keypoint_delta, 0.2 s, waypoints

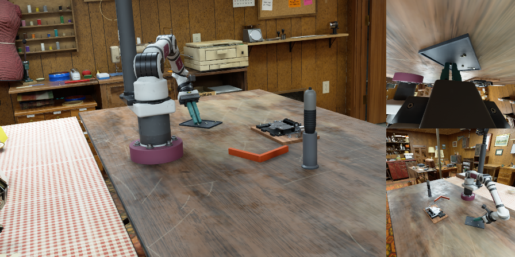R -13 432 1805, 25 71 -66, 94 0 35, 6. Camera 450, -2 25 97, 100 7 0

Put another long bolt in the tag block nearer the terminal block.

R501495499504501503496501500
